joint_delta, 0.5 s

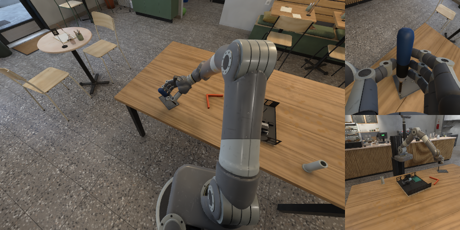R joints -10 41 3 95 36 74 -71, 577 328 150, -20 74 -64, 91 38 15, 26, tips 0 -24 175, 30 24 177, 0 25 177, -30 24 178. Torso joints 691. Base. Head 12 56. Camera 10 172 788, 55 12 -83, 21 -98 0

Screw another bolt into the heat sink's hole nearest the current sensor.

R265439458578339133876485t500523491i500489497m500487496r500485494 B500500500
